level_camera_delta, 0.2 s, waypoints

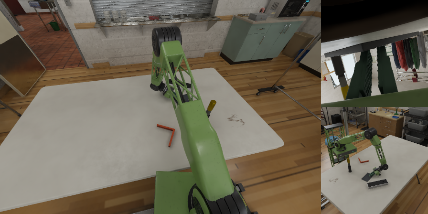R 174 733 766, 86 43 -27, 30 0 95, 11. Base. Head 2 48. Camera 747, 0 74 67, 100 0 0

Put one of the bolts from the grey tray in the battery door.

R499505500 B500500500
